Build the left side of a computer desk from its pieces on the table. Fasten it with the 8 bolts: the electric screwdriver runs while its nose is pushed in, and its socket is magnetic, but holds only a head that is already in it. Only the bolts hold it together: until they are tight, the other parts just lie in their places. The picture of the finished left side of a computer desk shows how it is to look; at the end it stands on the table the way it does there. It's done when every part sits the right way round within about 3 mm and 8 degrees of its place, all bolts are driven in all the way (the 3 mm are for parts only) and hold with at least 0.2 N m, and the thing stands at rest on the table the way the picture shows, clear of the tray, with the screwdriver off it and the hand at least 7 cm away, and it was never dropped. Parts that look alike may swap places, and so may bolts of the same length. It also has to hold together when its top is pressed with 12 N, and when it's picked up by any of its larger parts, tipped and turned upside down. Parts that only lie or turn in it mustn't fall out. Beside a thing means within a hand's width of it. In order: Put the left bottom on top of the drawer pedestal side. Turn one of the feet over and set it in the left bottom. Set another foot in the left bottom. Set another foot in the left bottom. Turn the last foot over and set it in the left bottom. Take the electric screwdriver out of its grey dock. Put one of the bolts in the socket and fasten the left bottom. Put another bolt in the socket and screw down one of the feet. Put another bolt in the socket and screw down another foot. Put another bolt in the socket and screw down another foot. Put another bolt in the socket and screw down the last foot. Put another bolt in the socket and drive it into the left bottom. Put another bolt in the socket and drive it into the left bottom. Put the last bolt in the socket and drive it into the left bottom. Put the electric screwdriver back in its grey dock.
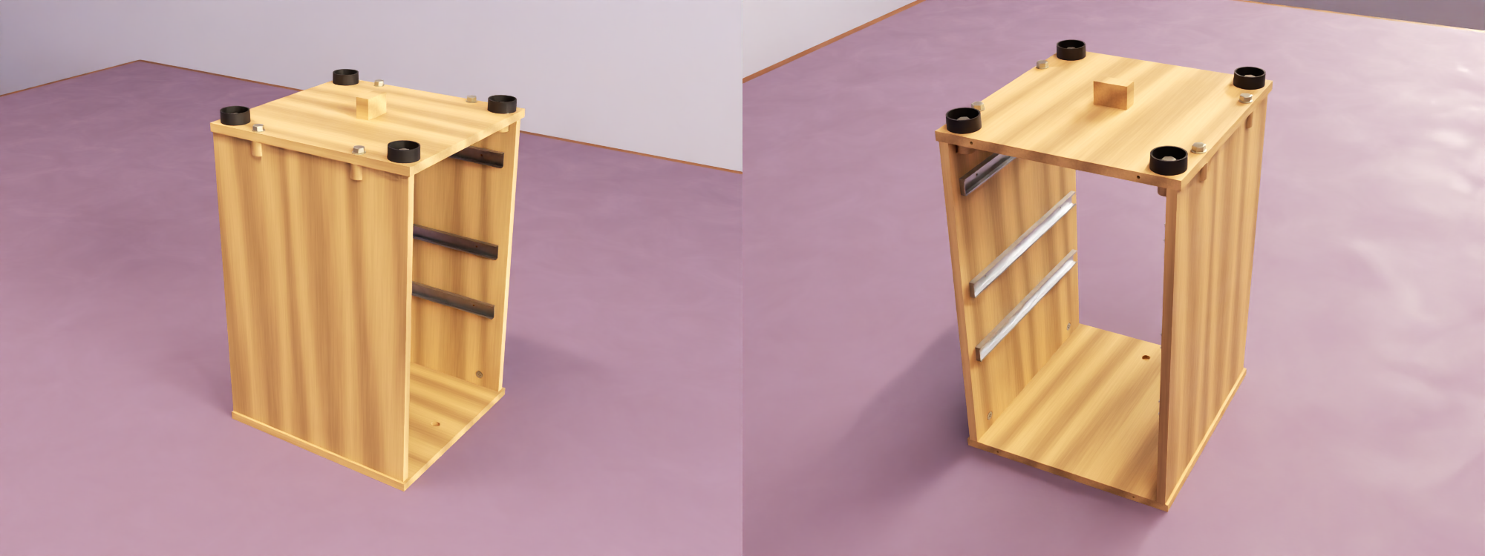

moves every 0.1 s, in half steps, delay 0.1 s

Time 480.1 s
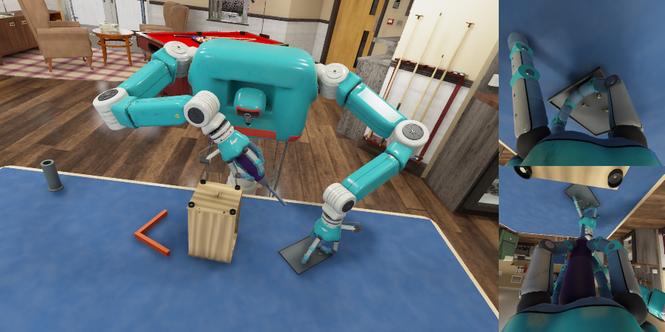C533 R517605401568572490555457572025t500481623i518500623m500519622r481500623e417585435 L579674400500600500567500426000t500505610i588500616m500494610r409500613e631587437

Ri471499482m499474484r530499480
Ri471499482m499474484r530499480
Ri471499482m499474484r530499481 Lr504500503
Ri471499482m499474484r530499481
Ri471499482m499474484r530499481
Ri471499482m499474484r530499480
Ri471499482m499474484r530499480
Ri471499482m499474484r530499481
Ri471499482m499474484r530499481
Ri471499482m499474484r530499481
Ri471499482m499474484r530499480
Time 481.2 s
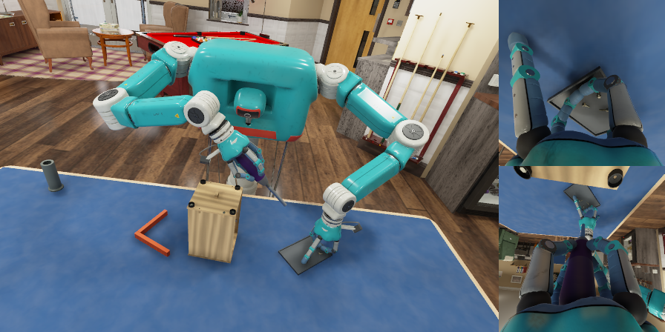C533 R517605401568572490555457572025t500481623i518500623m500519622r481500623e417585435 L579674400500600500567499426000t500505610i588500616m500494610r409500613e632587437

Ri471499482m499474484r530499480
Ri471499482m499474484r530499480
Ri471499482m499474484r530499481
Ri471499482m499474484r530499481
Ri471499482m499474484r530499480 L500498503
Ri471499482m499474484r530499480 L500494503
Ri471499482m499474484r530499480 L501486502501504502500
Ri471499482m499474484r530499481 L501472502502508506500
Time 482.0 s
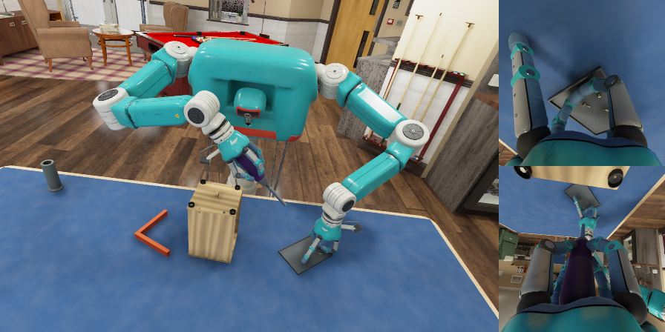C533 R517605401568572490555457572025t500481623i518500623m500519622r481500623e417585435 L579673400500600500566500425000t500505610i587500616m500494610r411500615e632586437

Ri471498482m499474484r530499481 L500460500500518514500
Ri471498482m499474484r530499480 L501452502498532526500
Ri471498482m499474484r530499480 L504448502498542536500
Ri471498482m499474484r530498480 L504446502494546541500
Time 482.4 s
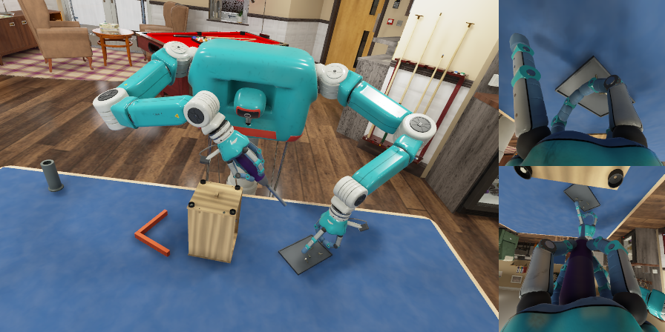C533 R517605401568572490555457572025t500481623i518500623m500519622r481500623e417585435 L579664400482598502548510413000t500505610i587500616m500494610r413500616e639581441

Ri471498482m499474484r530498480 L503448498488548542500
Ri471498482m499474484r530498480 L502452496487548544500
R506500501i471498482m499474484r530498480 L503458490482546544500
R513508501i471498482m499474484r530498480 L503468483478544545500
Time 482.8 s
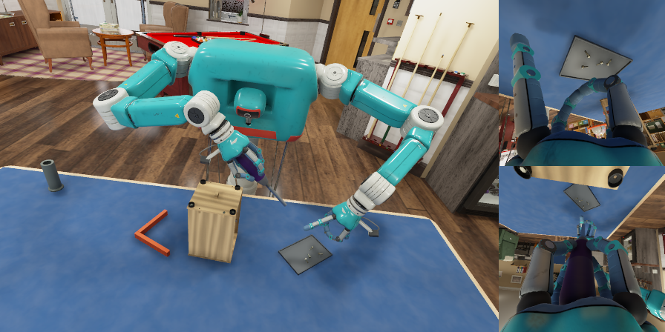C533 R517605401568572490555457572025t500481623i518500623m500519622r481500623e417585435 L579655399457590504515512402000t500505610i587500616m500494610r413500616e644579447

R527522500i471498482m499474484r530498480 L503472480477542543500
R543536499i471498482m499474484r530498480 L501470484474538540500
R543538499i471498482m499474484r530498480 L501472492477530533500
R534528500i471498482m499474484r530498480 L500476497483520524500
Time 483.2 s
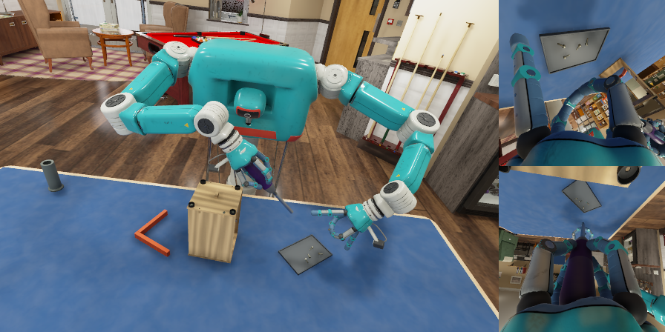C533 R525613400568572490555457572025t500481623i518500623m500519622r481500623e424588434 L579649395430572506483492402000t500505610i587500616m500494610r413500616e647585453

R518514502i471498482m499474484r530498480 L500484500489510513500
R507502503i471498482m499474484r530498480 L500492503
Ri471498482m499474484r530498480
Ri471498482m499474484r530498480
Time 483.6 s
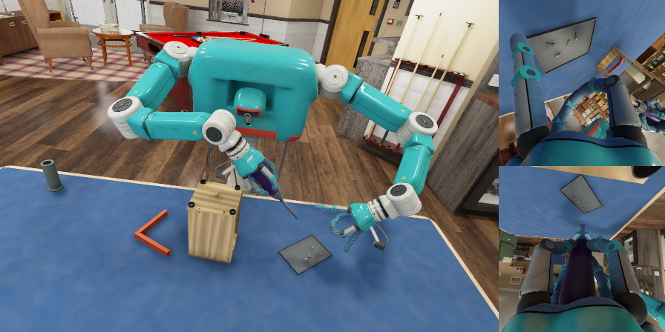C533 R528615400568572490555457572025t500481623i518500623m500519622r481500623e426590434 L578647395427568506479487403000t500505610i587500616m500494610r413500616e647586454

Ri471498482m499474484r530498480 L501496502
Ri471498482m499474484r530498480
Ri471498482m499474484r530498480
Ri471498482m499474484r530498480
Ri471498482m499474484r530498480 Lt500498499
Ri471498482m499474484r530498480
Ri471498482m499474484r530498480
Ri471498482m499474484r530498480
Ri471498482m499474484r530498480
Ri471498482m499474484r530498480
Ri471498482m499474484r530498480
Ri471498482m499474484r530498480
Ri471498482m499474484r530498480
Ri471498482m499474484r530498480
Ri471498482m499474484r530498480
Ri471498482m499474484r530498480
Ri471498482m499474484r530498480
Ri471498482m499474484r530498480
Ri471498482m499474484r530498480
Ri471498482m499474484r530498480
Ri471498482m499474484r530498480 L491498501t500497498m500506496r501500501
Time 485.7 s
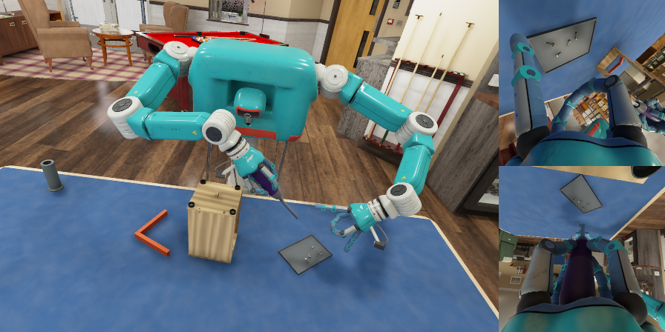C533 R528615400568572490555457572025t500481623i518500623m500519622r481500623e426590434 L578647395427568506480487403000t500505610i587500616m500494610r413500616e647586454

Ri471498482m499474484r530498480 L476500505i499500501
Ri471498482m499474484r530498480 L456502507501502502500r502500501
Ri471498482m499474484r530498480 L434504507
Ri471498482m499474484r530498480 L427502508
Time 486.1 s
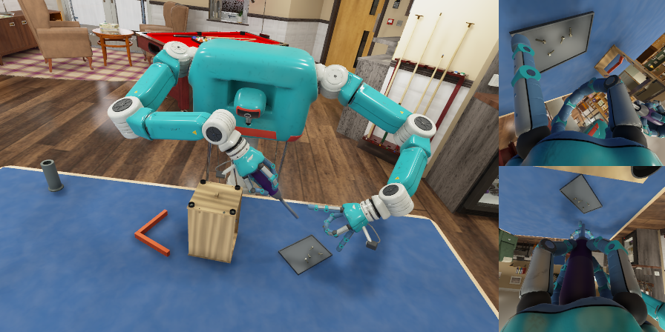C533 R528615400568572490555457572025t500481623i518500623m500519622r481500623e426590434 L569648396426567507479487403000t500505610i585500617m500495611r417500619e644588451

Ri471498482m499474484r530498480 L433496509i499500500
Ri471498482m499474484r530498480 L449492507498500501500r497500498
Ri471498482m499474484r530498480 L469490505i499500501
Ri471498482m499474484r530498480 L485492503i496500502
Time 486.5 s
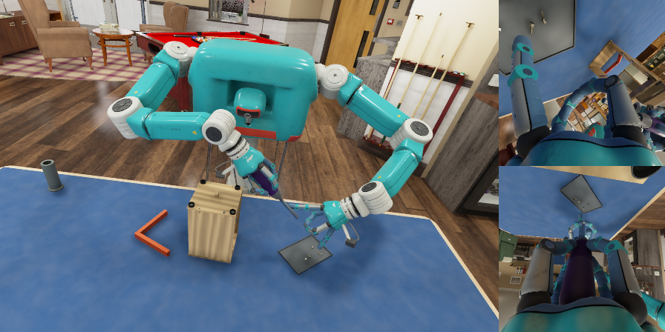C533 R528615400568572490555457572025t500481623i518500623m500519622r481500623e426590434 L558648397426567507479487403000t500505611i584500618m500495611r419500620e641590447

Ri471498482m499474484r530498480
Ri471498482m499474484r530498480 Li498500501
Ri471498482m499474484r530498480 Li497500501
Ri471498482m499474484r530498480 Li497500501
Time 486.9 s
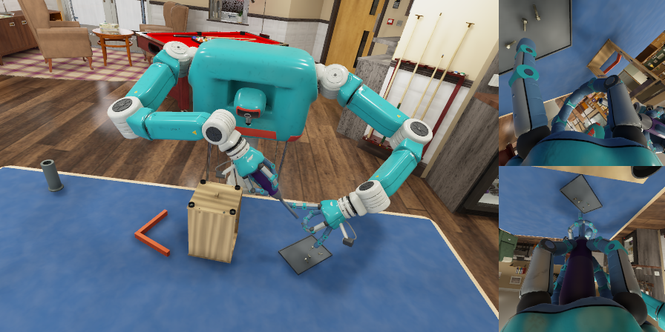C533 R528615400568572490555457572025t500481623i518500623m500519622r481500623e426590434 L557647397426567507479486403000t500505611i580500620m500495611r418500619e641590447

Ri471498482m499474484r530498480
Ri471498482m499474484r530498480 Li497500501
Ri471498482m499474484r530498480
Ri471498482m499474484r530498480 Li498500501
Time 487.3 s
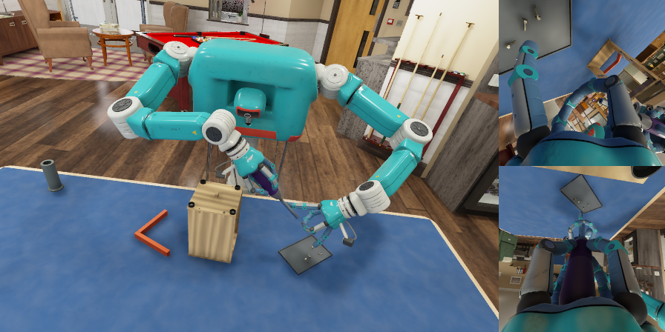C533 R528615400568572490555457572025t500481623i518500623m500519622r481500623e426590434 L557647397426567507479487403000t500505611i576500621m500495610r418500619e641590447

Ri471498482m499474484r530498480
Ri471498482m499474484r530498480
Ri471498482m499474484r530498480
Ri471498482m499474484r530498480
Ri471498482m499474484r530498480
Ri471498482m499474484r530498480 Lt500496498
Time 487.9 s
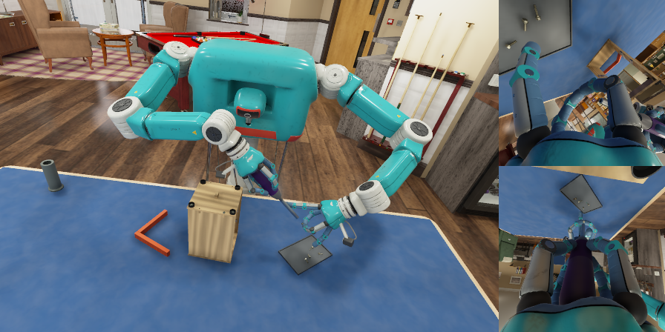C533 R528615400568572490555457572025t500481623i518500623m500519622r481500623e426590434 L557647397426567507479487403000t500505611i575500622m500495610r418500619e641590447

Ri471498482m499474484r530498480
Ri471498482m499474484r530498480
Ri471498482m499474484r530498480
Ri471498482m499474484r530498480 Lm500506495
Ri471498482m499474484r530498480 Lt500498498i502500499m500505496r497500498
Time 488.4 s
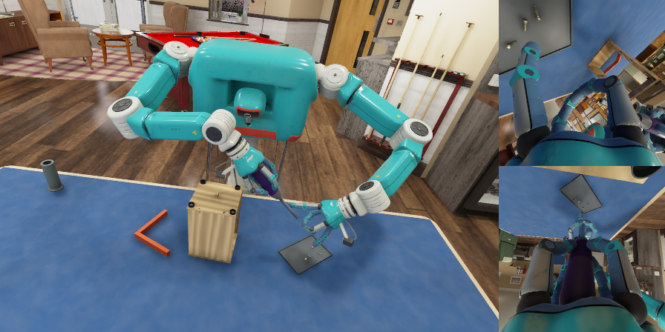C533 R528615400568572490555457572025t500481623i518500623m500519622r481500623e426590434 L557647397426567507479487403000t500504611i575500622m500495611r417500619e641590447

Ri471498482m499474484r530498480 Li504500498r496500497
Ri471498482m499474484r530498480 Li505500498
Ri471498482m499474484r530498480 Lr496500497
Ri471498482m499474484r530498480 Li503500499r495500497
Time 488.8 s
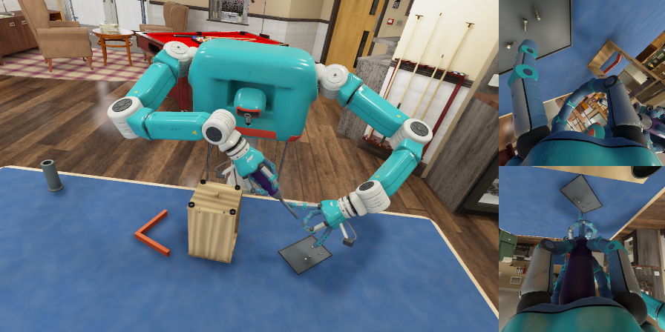C533 R528615400568572490555457572025t500481623i518500623m500519622r481500623e426590434 L557647397426567507479487403000t500504610i580500620m500495610r417500619e641590447

Ri471498482m499474484r530498480
Ri471498482m499474484r530498480
Ri471498482m499474484r530498480
Ri471498482m499474484r530498480 Li501500499
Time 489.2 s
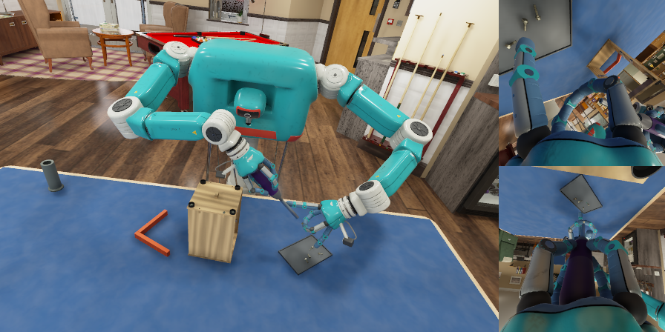C533 R528615400568572490555457572025t500481623i518500623m500519622r481500623e426590434 L557647397426567507479487403000t500504610i581500619m500495610r414500617e641590447

Ri471498482m499474484r530498480
Ri471498482m499474484r530498480
Ri471498482m499474484r530498480
Ri471498482m499474484r530498480
Ri471498482m499474484r530498480 Li499500500
Ri471498482m499474484r530498480
Ri471498482m499474484r530498480
Ri471498482m499474484r530498480
Ri471498482m499474484r530498480 L500494503
Ri471498482m499474484r530498480 L494488502
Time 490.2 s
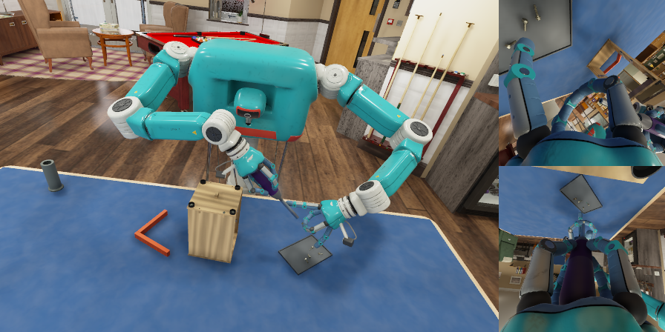C533 R528615400568572490555457572025t500481623i518500623m500519622r481500623e426590434 L557647397426567507479487403000t500504610i581500619m500495610r413500616e641590447

Ri471498482m499474484r530498480 L488480501
Ri471498482m499474484r530498480 L485478503
Ri471498482m499474484r530498480 L485480503
Ri471498482m499474484r530498480 L487482502
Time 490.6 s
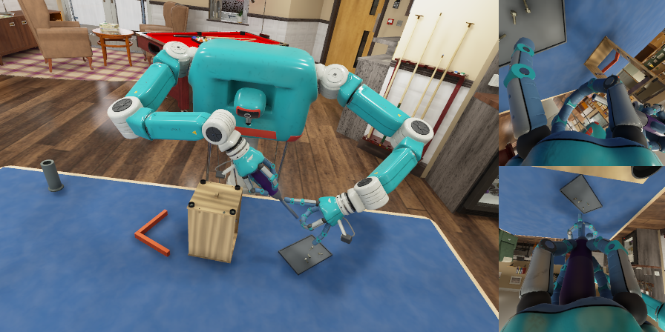C533 R528615400568572490555457572025t500481623i518500623m500519622r481500623e426590434 L555644397426567507479487403000t500504610i581500619m500495610r413500616e641589446

Ri471498482m499474484r530498480 L490482503
Ri471498482m499474484r530498480 L492486503
Ri471498482m499474484r530498480 L494490502
Ri471498482m499474485r530498481
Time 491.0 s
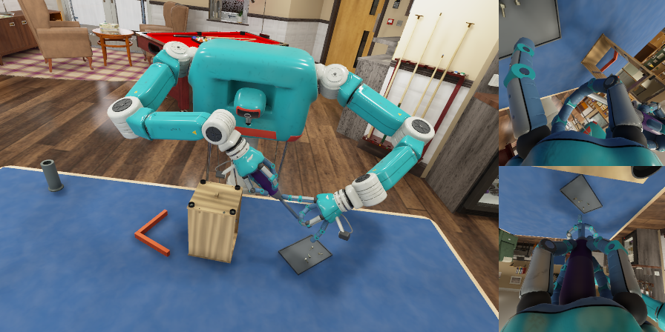C533 R527615400568572490555457572025t500481623i518500623m500519622r481500623e426590434 L553642397426567507479487403000t500504610i581500619m500495610r413500616e640587445

R501496502i471498482m499474485r530498481
Ri471498482m499474485r530498481
Ri471498482m499474485r530498481
Ri471498482m499474485r530498481
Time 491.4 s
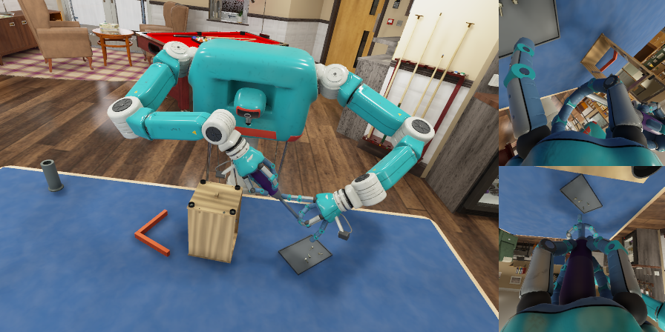C533 R528615400568572490555457572025t500481623i518500623m500519622r481500623e426590434 L553642397426567507479487403000t500504610i581500619m500495610r413500616e640587445

Ri471498482m499474485r530498481
Ri471498482m499474485r530498481
Ri471498482m499474485r530498481
Ri471497482m499474485r530498481
Ri471497482m499474485r530498481
Ri471497482m499474485r530498481
Ri471497482m499474485r530498481
Ri471497482m499474485r530497481
Ri471497482m499474485r530497481
Ri471497482m499474485r530497481
Ri471497482m499474485r530497481
R500496503487486502500i471497482m499474485r530497481
R501496504470468502500i471497482m499474485r530497481
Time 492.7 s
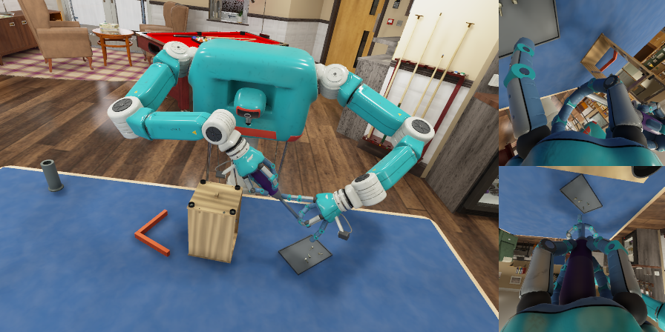C533 R528615400568572490555458573025t500481623i518500623m500519622r481500623e426590434 L553642397426567507479487403000t500504610i581500619m500495610r413500616e640587445

R501496504461460503500i471497482m499474485r530497481
R501496504459458504500i471497482m499474485r530497481
R502494503471470504500i471497482m499474485r530497481
Ri471497482m499474485r530497481
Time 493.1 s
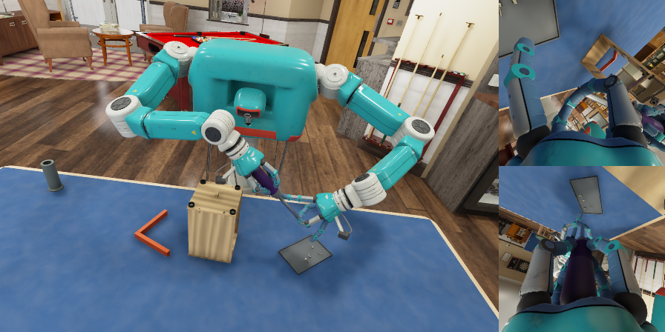C533 R528615400569571490530484594025t500481623i518500623m500519622r481500623e425588434 L553642397426567507479487403000t500504610i581500619m500495610r413500616e640587445

R501494502513514498500i471497482m499474485r530497481
R500494500538538495500i471497482m499474485r530497481
R502494499553554495500i471497482m499474485r530497481
R502494499557558494500i471497482m499474485r530497481
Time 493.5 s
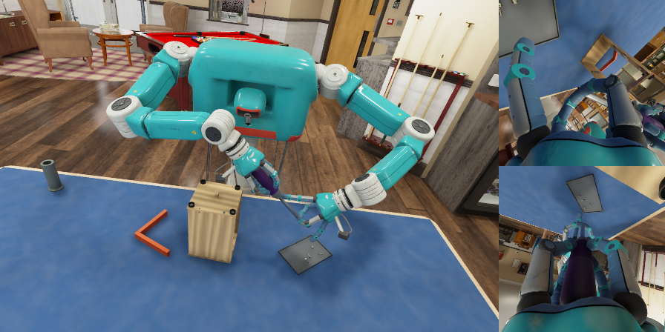C533 R528615400569572490549464579025t500481623i518500623m500519622r481500623e426589434 L553642397426567507479486403000t500505610i581500619m500495610r413500616e640587445

R500496500557558494500i471497482m499474485r530497481
R498498501555558495500i471497482m499474484r530497480
R498498501539542497500i471497482m499474484r530497480
R498496501i471497482m499474485r530497481
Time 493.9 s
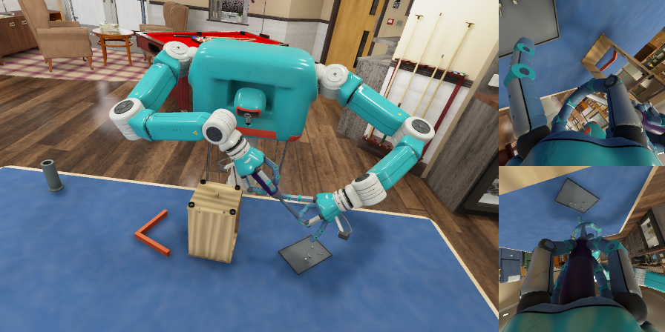C533 R528615400568573491570439536025t500481623i518500623m500519622r481500623e427591434 L553642397426567507479486403000t500505610i581500619m500495610r413500616e640587445

R500496503484484502500i471497482m499474485r530497481
R501496504456456504500i471497482m499474485r530497481
R501496504441440507500i471497482m499474485r530497481
R501496504439436507500i471497482m499474485r530497481
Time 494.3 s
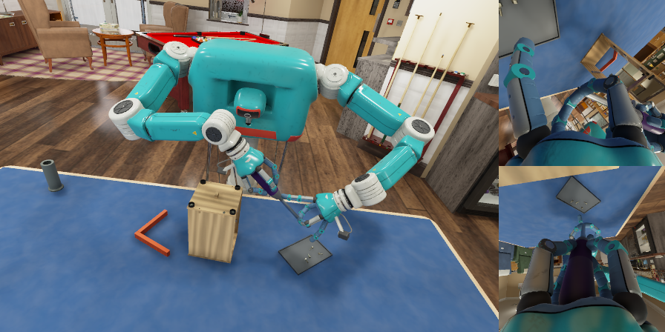C533 R528615400568572490562450560025t500481623i518500623m500519622r481500623e427591434 L553642397426567507479487403000t500504610i581500619m500495610r413500616e640587445

R501496502439438507500i471497482m499474485r530497481
R501494502440440506500i471497482m499474485r530497481
R501494502459458504500i471497482m499474485r530497481
Ri471497482m499474485r530497481
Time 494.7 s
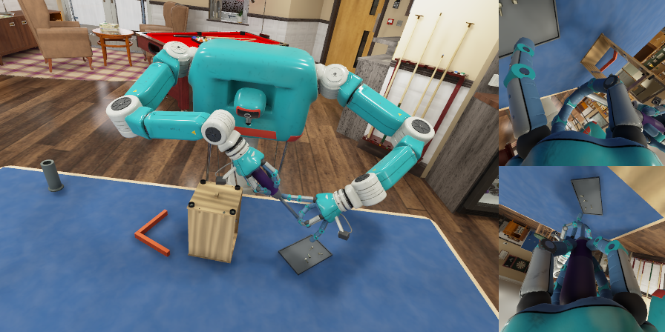C533 R528615400569571490527487595025t500481623i518500623m500519622r481500623e425589434 L553642397426567507479487403000t500504610i581500619m500495610r413500616e640587445

R500496503516516498500i471497482m499474485r530497481
R500496503545546495500i471497482m499474485r530497481
R501496502560562494500i471497482m499474485r530497481
R501496502564566494500i471497482m499474485r530497481
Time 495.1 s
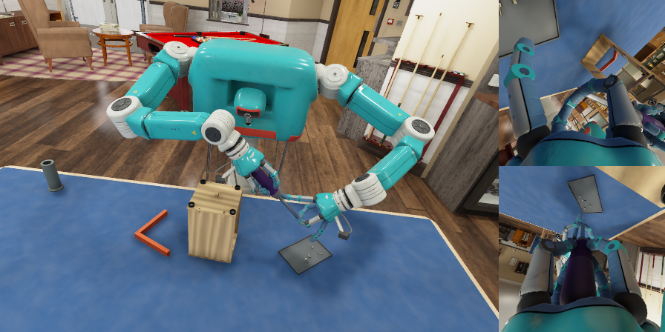C533 R528615400569572490544469585025t500481623i518500623m500519622r481500623e425589434 L553642397426567507479487403000t500504610i581500619m500495610r413500616e640587445

R500494503564566494500i471497482m499474485r530497481
R500496503564566494500i471497482m499474485r530497481
R501496502545548495500i471497482m499474485r530497481
Ri471497482m499474485r530497481
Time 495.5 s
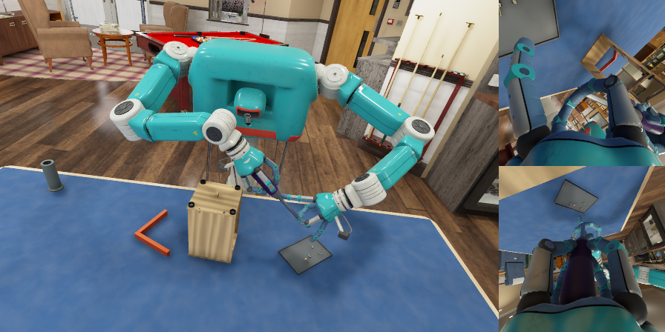C533 R528615400568573491572437530025t500481623i518500623m500519622r481500623e427592434 L553642397426567507479486403000t500504610i581500619m500495610r413500616e640587445

R501494502487488502500i471497482m499474485r530497481 Lt500497499i500500501m500506496
R500496503461460503500i471497482m499474485r530497481 Li498500502r501500500
R500496503452450505500i471497482m499474485r530497481 Li496500502m500506495
R501496502455454505500i471497482m499474485r530497481 Lr501500501
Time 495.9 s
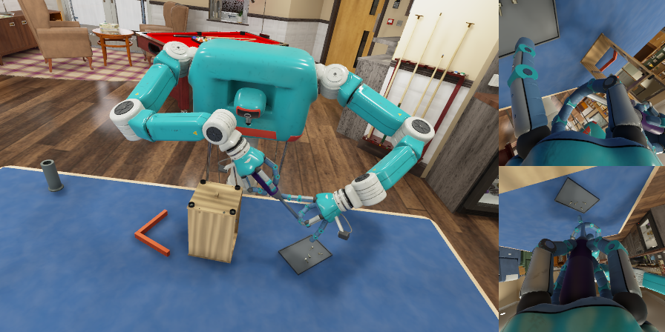C533 R528615400568573491566445552025t500481623i518500623m500519622r481500623e427591434 L553642397426567507479487403000t500504610i581500620m500495611r415500617e640587445

R501494502468468503500i471497482m499474485r530497481 Li498500501m500506496r498500499
Ri471497482m499474485r530497481 Li501500499r496500497
Ri471497482m499474485r530497481 Li502500499
Ri471497482m499474485r530497481 Lt500497498i503500499r497500498
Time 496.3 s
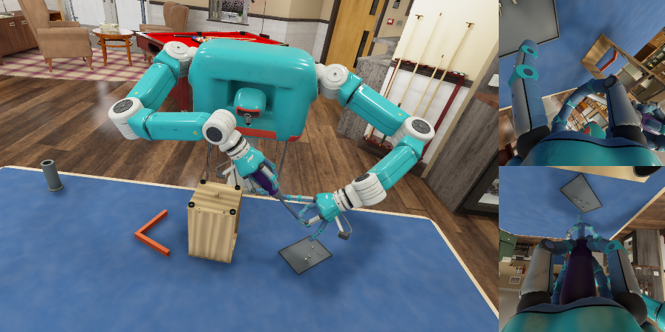C533 R528615400568572490555458572025t500481623i518500623m500519622r481500623e426590434 L553642397426567507479487403000t500503610i578500620m500495611r415500617e640587445

Ri471497482m499474485r530497481e510526510 Lr501500500
Ri471497482m499474485r530497481 Li502500499
Ri471497482m499474485r530497481 Lr501500500
Ri471497482m499474485r530497481 Lr503500501
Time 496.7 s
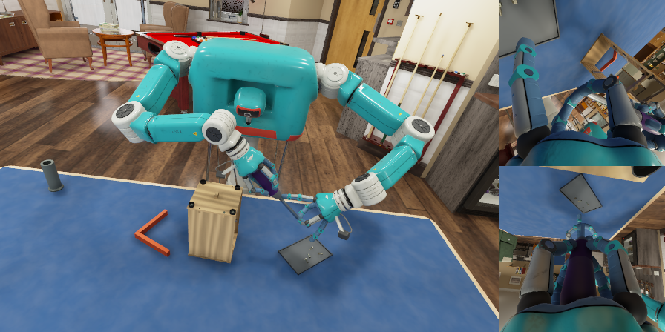C533 R528615400568572490555457572025t500481623i518500623m500519622r481500623e428594435 L553642397426567507479487403000t500503610i581500619m500495611r416500617e640587445

Ri471497482m499474485r530497481 Lr503500502
Ri471497482m499474485r530497481 Li499500500m500505496r504500502
Ri471497482m499474485r530497481 Lt500498498
Ri471497482m499474485r530497481 Lt500498499i501500500m500504497r501500501
Ri471497482m499474484r530497481 L501498502i502500499r499500500
Ri471497482m499474484r530497481 L504500502i502500499r498500499
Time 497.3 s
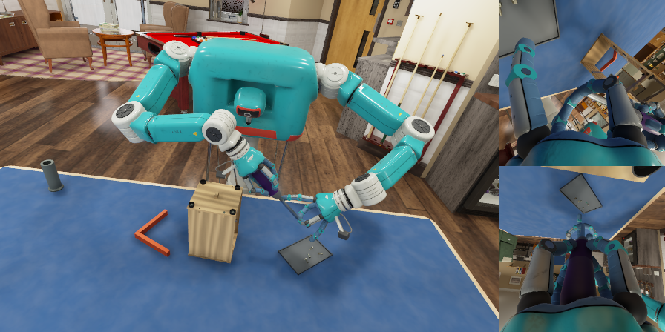C533 R528615400568572490555457572025t500481623i518500623m500519622r481500623e428594435 L553642397426567507479486403000t500503611i582500619m500495611r418500619e640587445

Ri471497482m499474485r530497481 L504502502i502500499r498500499
Ri471497482m499474485r530497481 L508504501r498500498
Ri471497482m499474485r530497481 L511508502i502500499r498500498
Ri471497482m499474484r530497481 L516512501m500504497r498500499
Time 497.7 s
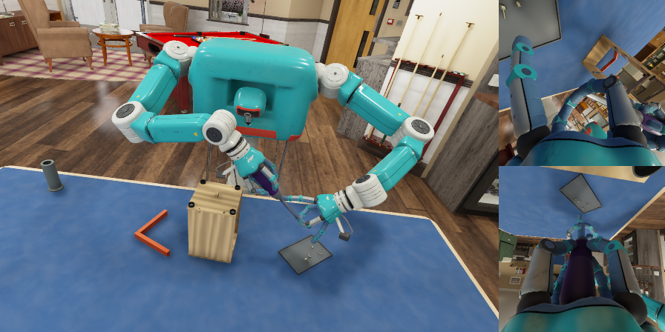C533 R528615400568572490555457572025t500481623i518500623m500519622r481500623e428594435 L554643397426567507479486403000t500504611i584500618m500495612r417500618e640588445

Ri471497482m499474484r530497481 L517514500t500498498i501500499r498500499
Ri471497482m499474484r530497481 L513512501r498500499
Ri471497482m499474485r530497481 L511510502i501500499
Ri471497482m499474485r530497481 Li501500499
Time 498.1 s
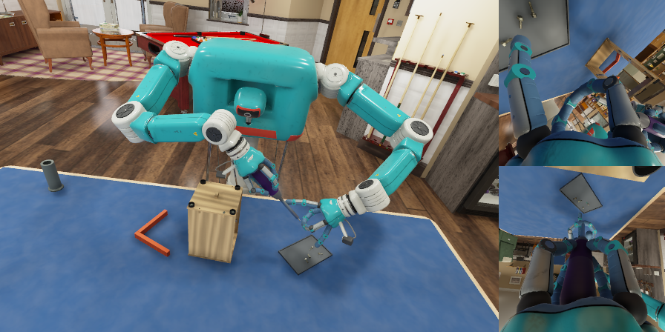C533 R528615400568572490555457572025t500481623i518500623m500519622r481500623e428594435 L557647397426567507479487403000t500504611i585500617m500495611r414500616e641589447

Ri471497482m499474484r530497481 Li501500499
Ri471497482m499474484r530497481
Ri471497482m499474484r530497481 Lt500498499
Ri471497482m499474485r530497481 Li501500500
Ri471497482m499474485r530497481
Ri471497482m499474484r530497481
Ri471497482m499474484r530497481
Ri471497482m499474484r530497481
Ri471497482m499474485r530497481
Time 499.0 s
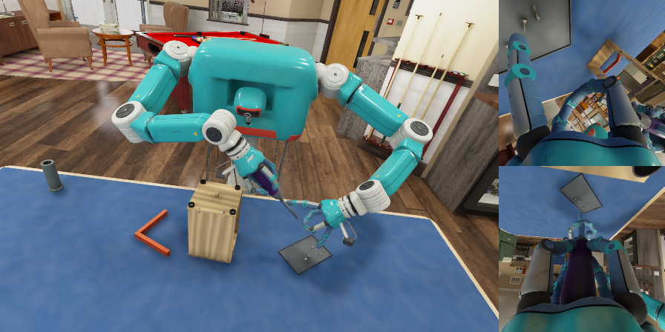C533 R528615400568572490555457572025t500481623i518500623m500519622r481500623e428594435 L557647397426567507479486403000t500504611i587500616m500495611r414500616e641589447

Ri471497482m499474485r530497481
Ri471497482m499474484r530497481
Ri471497482m499474484r530497481
Ri471497482m499474484r530497481
Ri471497482m499474485r530497481
Ri471497482m499474485r530497481
Ri471497482m499474484r530497481
Ri471497482m499474484r530497481
Ri471497482m499474484r530497481
Ri471497482m499474485r530497481
Ri471497482m499474485r530497481
Ri471497482m499474484r530497481
